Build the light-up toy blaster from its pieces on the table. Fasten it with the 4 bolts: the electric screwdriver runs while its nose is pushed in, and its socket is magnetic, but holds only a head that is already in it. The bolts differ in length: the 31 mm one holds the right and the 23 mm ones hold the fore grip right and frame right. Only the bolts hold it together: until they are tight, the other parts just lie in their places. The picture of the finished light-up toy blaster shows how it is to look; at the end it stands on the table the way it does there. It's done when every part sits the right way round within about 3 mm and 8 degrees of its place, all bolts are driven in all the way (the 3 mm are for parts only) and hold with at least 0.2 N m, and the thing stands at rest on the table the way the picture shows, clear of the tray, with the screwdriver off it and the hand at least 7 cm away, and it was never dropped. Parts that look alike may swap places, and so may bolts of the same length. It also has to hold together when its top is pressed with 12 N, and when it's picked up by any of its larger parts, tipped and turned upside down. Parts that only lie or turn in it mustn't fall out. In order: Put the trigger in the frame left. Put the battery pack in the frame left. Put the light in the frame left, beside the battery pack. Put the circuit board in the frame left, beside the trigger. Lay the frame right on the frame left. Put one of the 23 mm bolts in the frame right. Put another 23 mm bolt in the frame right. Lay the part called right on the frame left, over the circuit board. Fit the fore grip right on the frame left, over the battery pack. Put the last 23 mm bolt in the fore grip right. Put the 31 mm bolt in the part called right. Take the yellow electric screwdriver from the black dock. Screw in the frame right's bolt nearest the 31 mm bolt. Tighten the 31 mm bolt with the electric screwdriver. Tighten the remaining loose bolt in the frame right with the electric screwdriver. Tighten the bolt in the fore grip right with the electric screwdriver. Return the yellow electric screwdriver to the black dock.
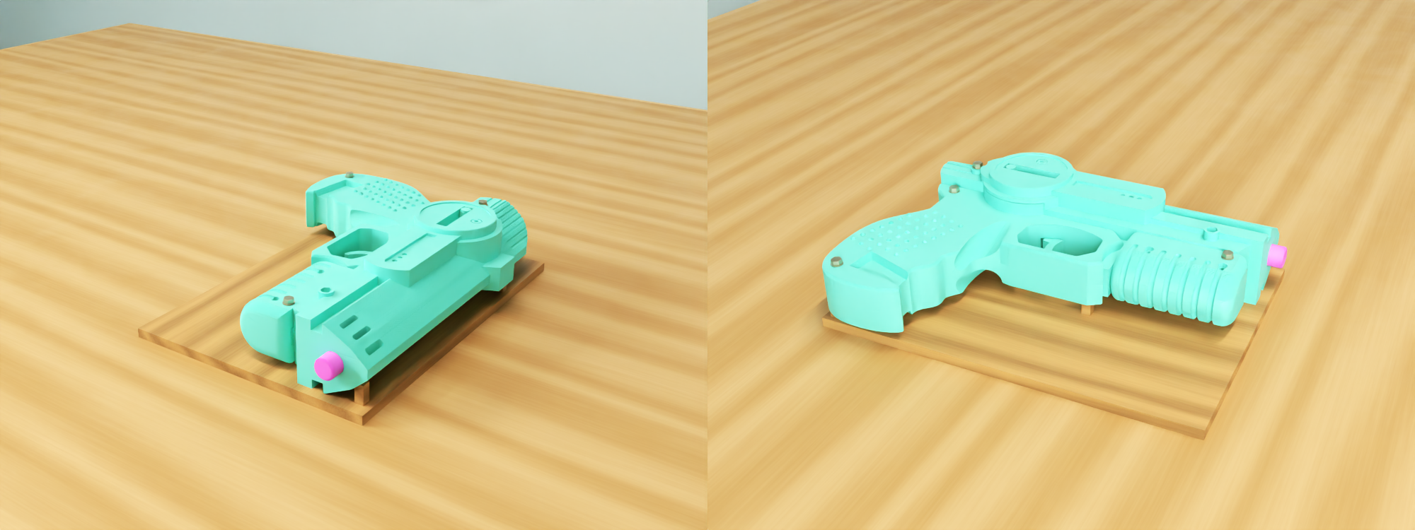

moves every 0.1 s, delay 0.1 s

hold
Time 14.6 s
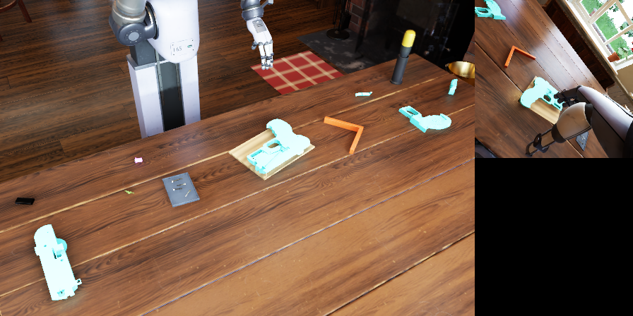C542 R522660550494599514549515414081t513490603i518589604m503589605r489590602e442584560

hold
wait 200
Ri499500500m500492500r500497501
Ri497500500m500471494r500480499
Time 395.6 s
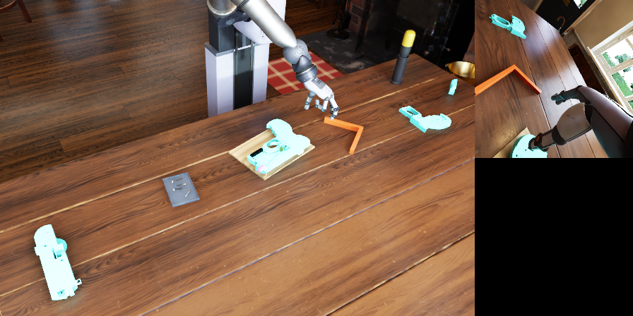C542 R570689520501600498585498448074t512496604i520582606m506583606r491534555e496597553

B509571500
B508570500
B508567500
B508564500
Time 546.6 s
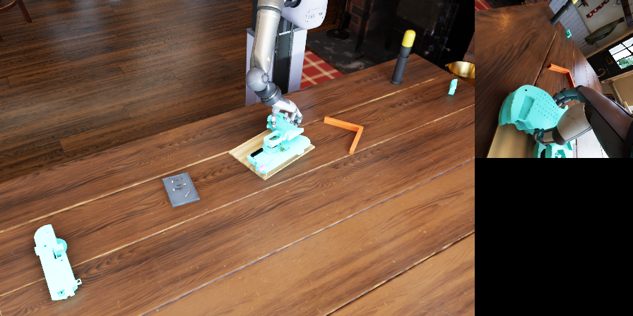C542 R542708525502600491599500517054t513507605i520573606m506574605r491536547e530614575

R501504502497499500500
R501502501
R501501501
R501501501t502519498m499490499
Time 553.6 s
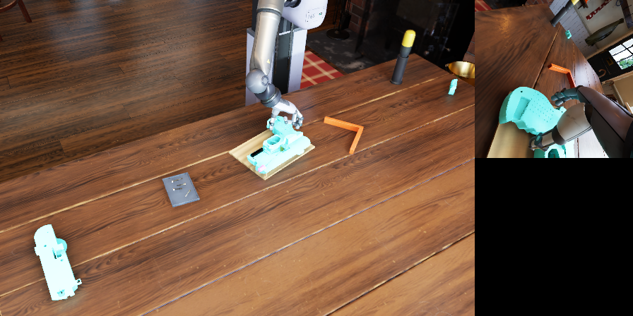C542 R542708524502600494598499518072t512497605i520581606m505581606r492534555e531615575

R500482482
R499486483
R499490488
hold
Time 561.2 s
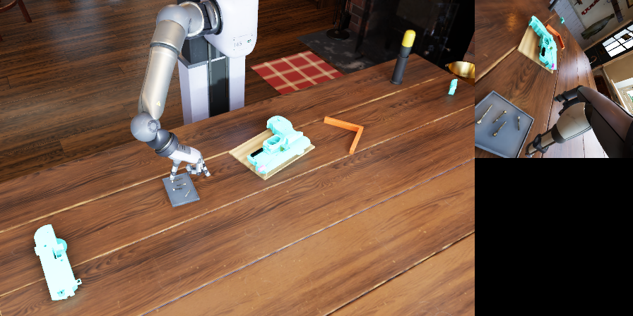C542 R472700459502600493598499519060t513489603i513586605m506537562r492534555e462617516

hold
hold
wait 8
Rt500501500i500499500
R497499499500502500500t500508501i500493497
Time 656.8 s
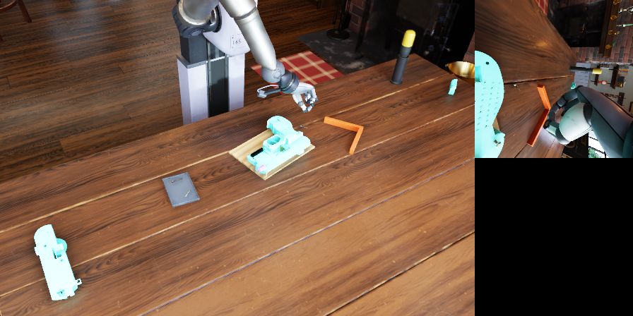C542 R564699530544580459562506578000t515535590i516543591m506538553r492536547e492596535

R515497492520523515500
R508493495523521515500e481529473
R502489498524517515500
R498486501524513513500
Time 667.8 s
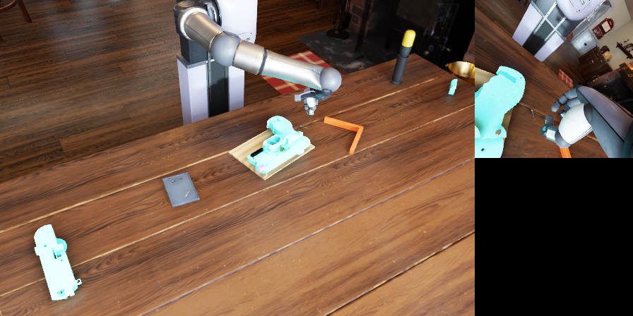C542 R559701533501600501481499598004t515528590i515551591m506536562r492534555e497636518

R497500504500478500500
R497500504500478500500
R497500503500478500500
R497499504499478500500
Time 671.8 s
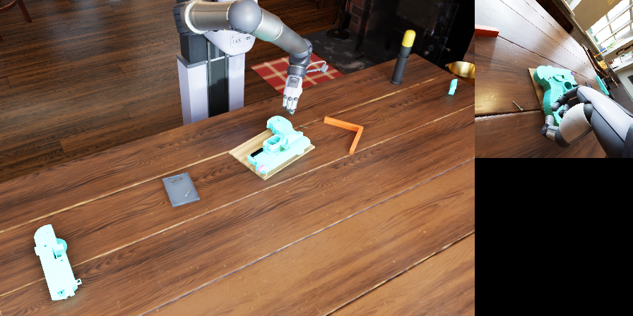C542 R549707541498600499470499405004t515528590i515551591m506536562r492534555e508619529

hold
R500500500
R500500500
hold
hold
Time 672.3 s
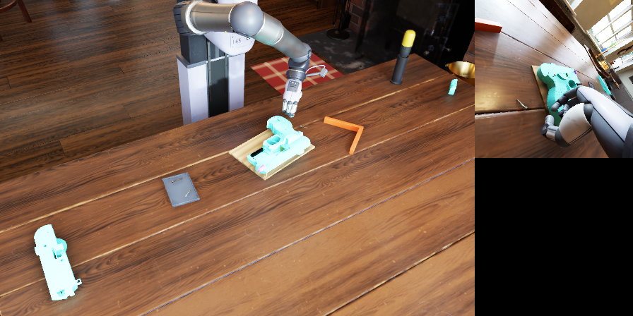C542 R550710541499600499470499405004t515528590i515551591m506536562r492534555e509620529

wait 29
R501500500
R508506498
R515512495
R520515494
R520516494
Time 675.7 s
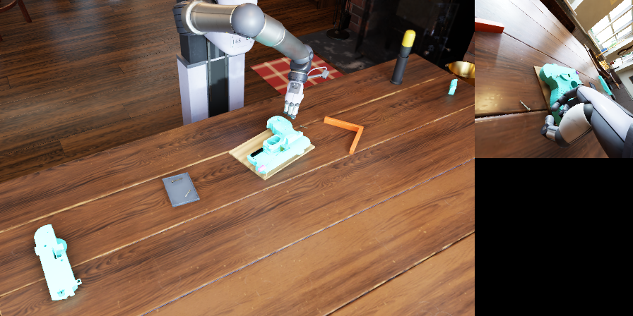C542 R552712540499600499470499405004t515528590i515551591m506536562r492534555e510622530

R516515496
R511513497
R506511499
R503509500
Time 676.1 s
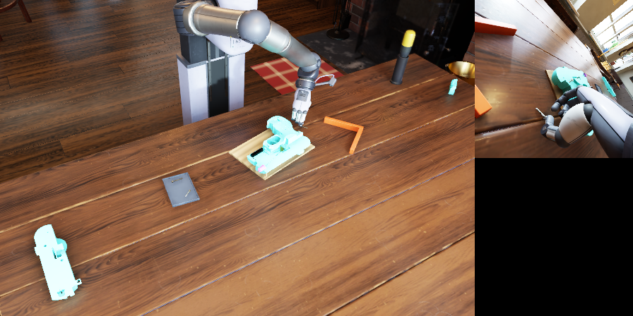C542 R558718538498600499470499405004t515528590i515551591m506536562r492534555e514627532

hold
R500502500
hold
hold
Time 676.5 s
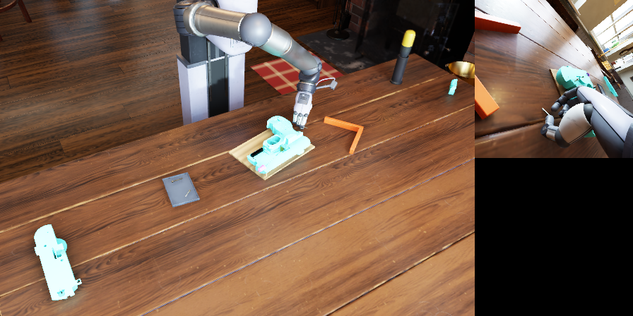C542 R559720538499600499470499405004t515528590i515551591m506536562r492534555e515629532

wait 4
R500500501
R500502500
R500503500
R500503500
R500503501
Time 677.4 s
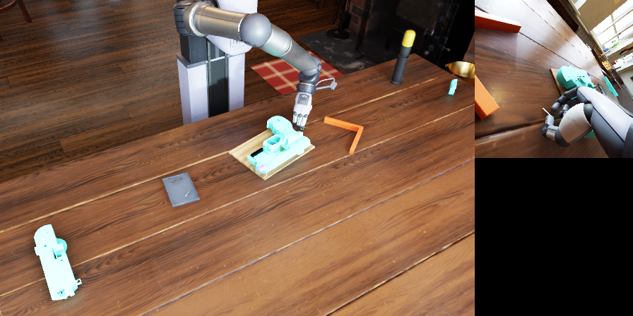C542 R559721538499600499470499405004t515528590i515551591m506536562r492534555e515630532

hold
R499502501
R499502501
R499503501
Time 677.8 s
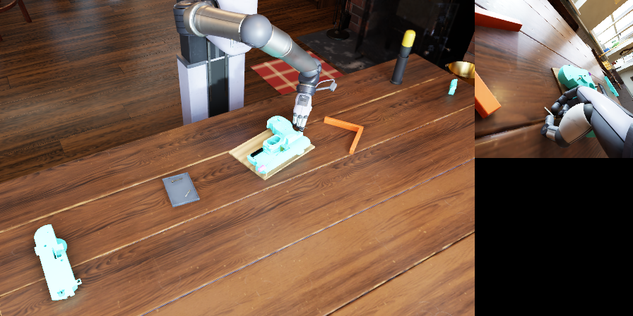C542 R559722538499600499470499405004t515528590i515551591m506536562r492534555e515630532

R500499500i500500501
R500499500
hold
R500500501
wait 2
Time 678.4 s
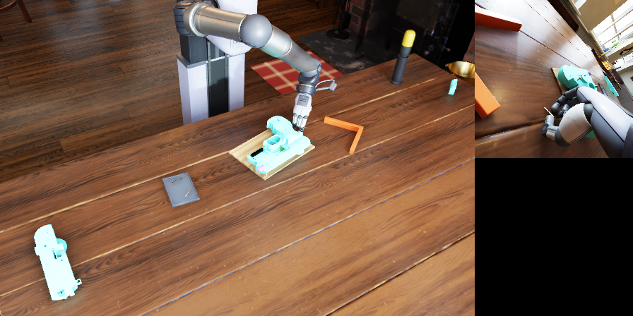C542 R559722538499600499470499405003t515528590i515551592m506536562r492534555e515630532

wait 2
Rt500501500i500499501
Ri500498500
Rt500504498i500496498m500500498r500500498
Rt501505498i501495498m500500497
Rt500504499r500500498
Rm500500497r500500498
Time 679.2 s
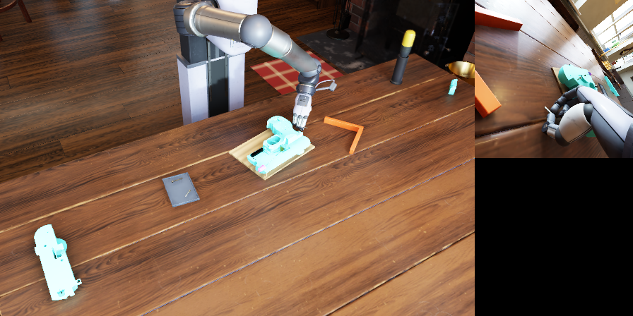C542 R559722538499600499470499405000t515532589i516546590m506536560r492534554e515630532

Rt500502500i500499500m500500497r500500498
Ri500498500r500500498
R499500500t500503499m500500497r500500498
Rr500500498
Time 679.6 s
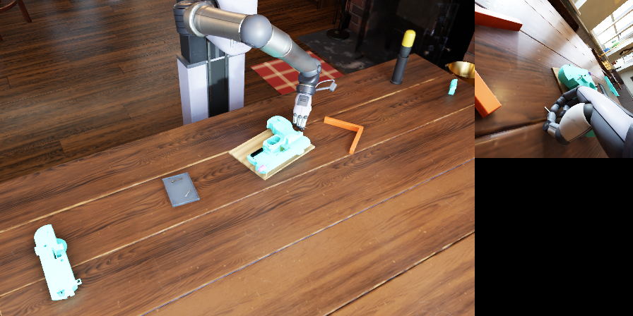C542 R559722538499600499470499405000t515533589i516545590m506536557r492534551e515630532

Rt500503499i500497499m500500497r500500498
Rr500501498
Rm500501498r500501498
R500501501
Rr500501499
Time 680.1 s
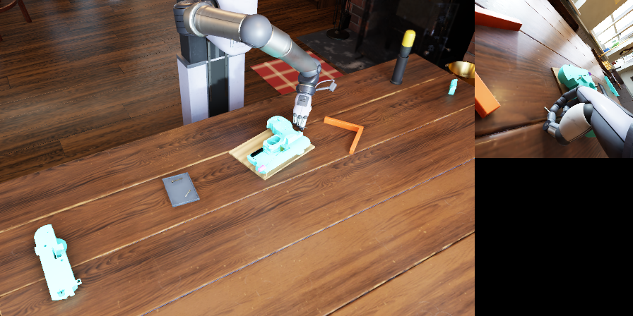C542 R559722538499600499470499405000t515533589i516545591m506537553r492535548e515630532

Rm500501500r500501499
hold
hold
Ri501497498
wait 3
R500500500
hold
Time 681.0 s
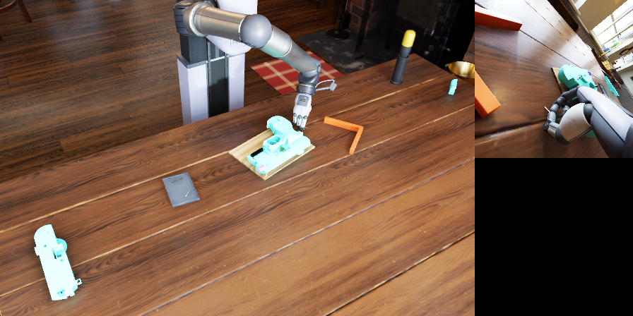C542 R559722538499600499470499405000t515534589i516545590m506538553r492536547e515630532

R500499500
R500497500
R500495500
R500491500
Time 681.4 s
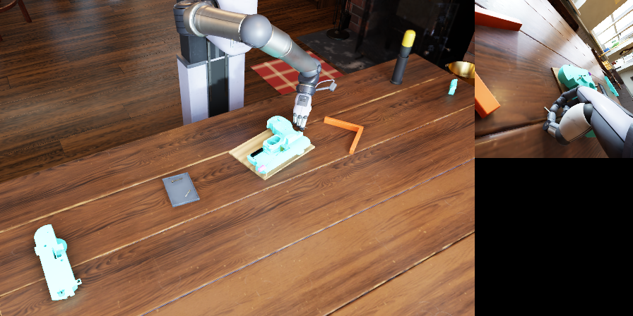C542 R559722538499600499470499405000t515534589i516545590m506538553r492536547e515630532

R500487501
R499483501
R499478501
R500475501
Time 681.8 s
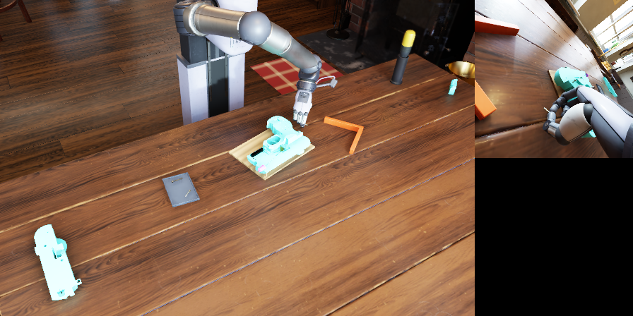C542 R558718538499600499470499405000t515534589i516545590m506538553r492536547e514627532

R500473501
R500477501
hold
hold
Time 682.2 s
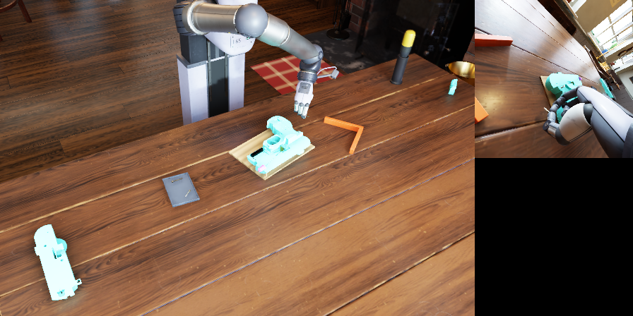C542 R558709538499600499470499405000t515534589i516545590m506538553r492536547e512622531

hold
R500499500
Ri500496498
hold
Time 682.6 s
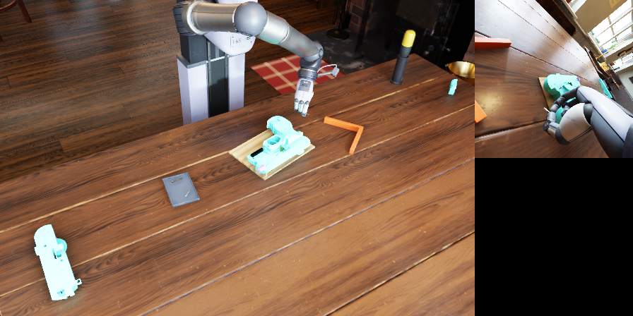C542 R558708538499600499470499405000t515534589i516545590m506538553r492536547e511621531

hold
hold
hold
hold
Rt501503499
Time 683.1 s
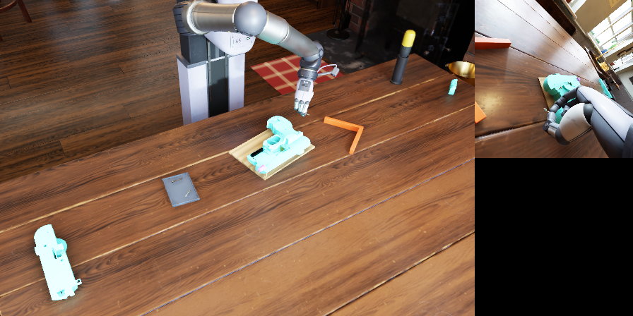C542 R558708538499600499470499405000t515533589i516544591m506538553r492536547e511621531

hold
hold
hold
hold
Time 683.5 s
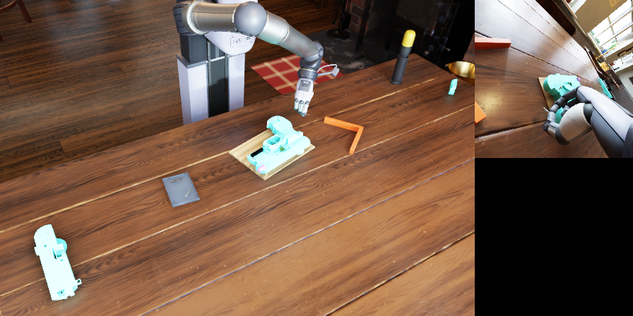C542 R558708538499600499470499405000t515533590i516544591m506538553r492536547e511621531

Rt500503499
hold
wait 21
R500499501
R500491501
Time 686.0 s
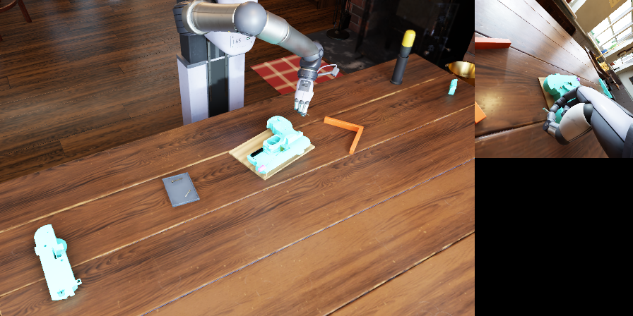C542 R558708538499600499470499405000t515534590i516544591m506538553r492536547e511621531

R499481499500499500500
R492475491500497503500
R484474482501494506500
R475479471502491510500
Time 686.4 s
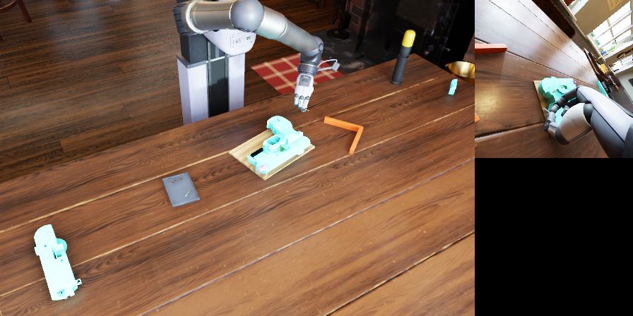C542 R557702536497600499472498404000t515534590i516544591m506538553r492536547e509618531

R470485464503489513500
R467491460503487514500
R467495460502487515500
R469496462502488514500
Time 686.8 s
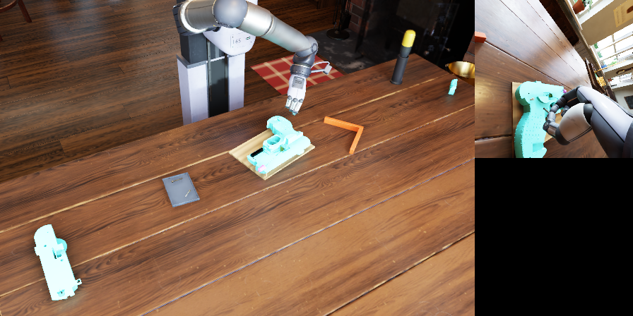C542 R546697524482598501486499401000t515534590i516544591m506538553r492536547e498612526

R472497465502489513500
R476497470502490511500
R480498477501492509500i501496497
R488498486501495506500
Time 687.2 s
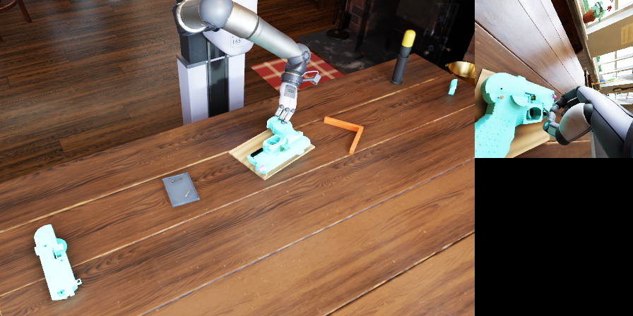C542 R535696511467594500499500400000t515534590i516544591m506538553r492536547e489611522

R495499494500498503500
hold
R500500501
hold
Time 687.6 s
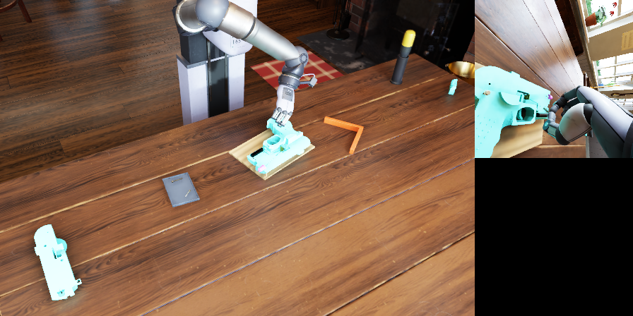C542 R533695509463593500502500400000t515534590i516544591m506538553r492536547e486610521

hold
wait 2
B499502500
B494508500
B486519500
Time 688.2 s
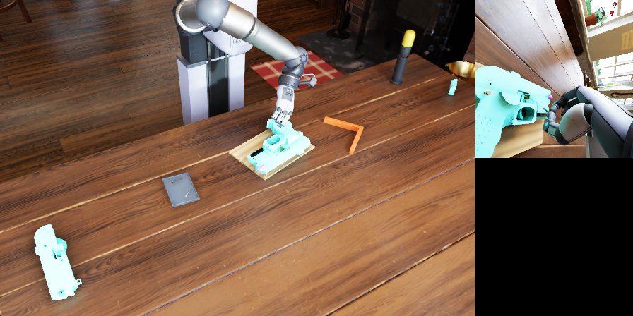C542 R533696509463593500502500400000t515534590i516544591m506538553r492536547e487610522

B478530500
B471539500
B466545501
B464549501
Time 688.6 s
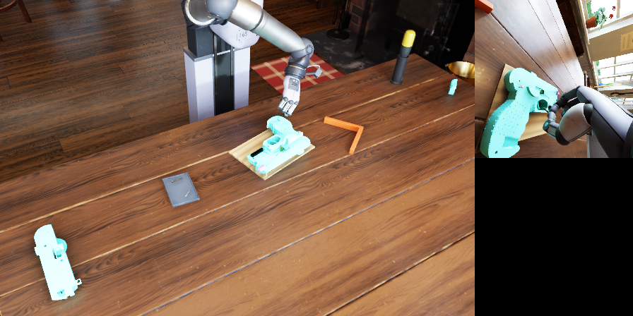C542 R540695525463593499502500400000t515534590i516544591m506538553r492536547e493610535

B464550500
B465548500
B467544501
B472537501
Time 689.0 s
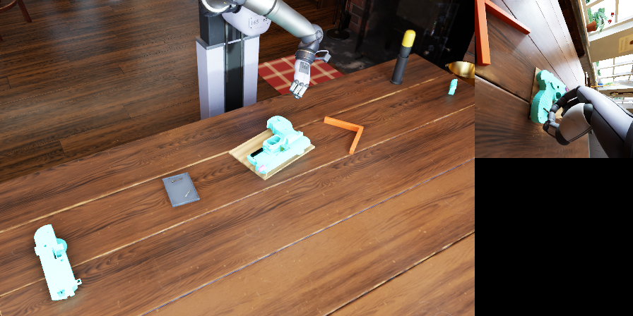C542 R551695549463593499503500400000t515534590i516544591m506538553r492536547e503610559

B479528500
B488518500
hold
hold
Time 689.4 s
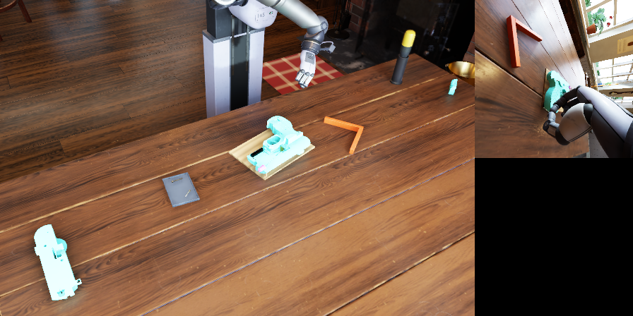C542 R556695562463593499503500400000t515534590i516544591m506538553r492536547e510610573

hold
hold
hold
hold
